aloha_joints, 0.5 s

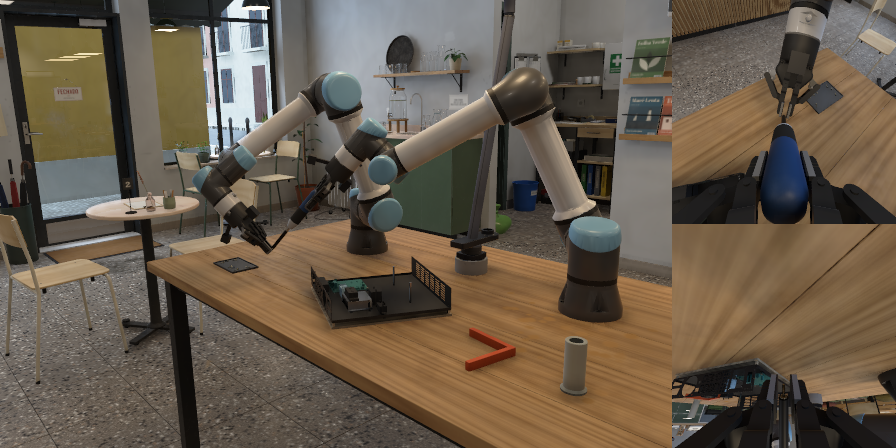R joints -22 19 104 85 72 22, 516 -375 113, -42 51 -75, -77 -64 0, 12. L joints 53 25 94 161 93 15, 416 -258 251, 44 -51 -74, -64 -76 14, 32. Camera 1423 1109 567, -61 -76 -22, -78 63 -3
[0.925, 0.430, 1.640, 2.802, 1.615, 0.261, 0.38, -0.376, 0.327, 1.812, 1.485, 1.251, 0.387, 0.14]

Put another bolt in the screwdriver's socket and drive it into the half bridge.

[0.900, 0.353, 1.661, 2.701, 1.595, 0.244, 0.00, -0.397, 0.306, 1.799, 1.502, 1.314, 0.356, 0.14]
